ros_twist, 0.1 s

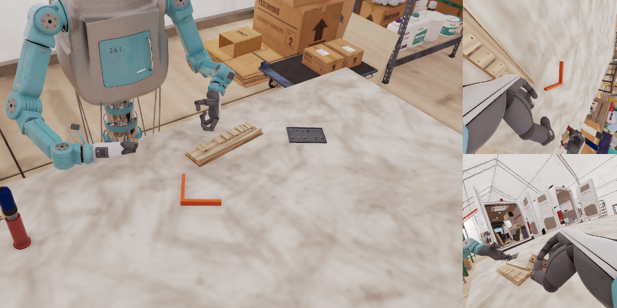R 470 -142 134, -23 91 -34, 87 35 34, 0, tips 18 36 106, 19 54 108, 7 45 63. L 468 105 148, 25 -97 7, -46 -6 89, 30, tips 16 -16 107, 16 -78 107, 7 -44 74. Base. Camera 1553 -586 1060, -61 47 -64, 58 82 6

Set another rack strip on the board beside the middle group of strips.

right_twist: {linear: {x: 0.056, y: 0.187, z: 0.064}, angular: {x: 0.90, y: 0.38, z: -0.49}}
right_gripper: {position: 0.000}
right_thumb: {thumb_x: 0.000, thumb_y: 0.000, thumb_z: 0.000}
right_index: {index_x: 0.000, index_y: 0.000, index_z: 0.000}
right_middle: {middle_x: 0.000, middle_y: 0.000, middle_z: 0.000}
left_twist: {linear: {x: 0.007, y: -0.086, z: 0.038}, angular: {x: -0.76, y: 0.53, z: 0.11}}
left_gripper: {position: 0.029}
left_thumb: {thumb_x: 0.000, thumb_y: 0.000, thumb_z: 0.000}
left_index: {index_x: 0.000, index_y: 0.000, index_z: 0.000}
left_middle: {middle_x: 0.000, middle_y: 0.000, middle_z: 0.000}
cmd_vel: {linear: {x: 0.000, y: 0.000}, angular: {z: 0.00}}
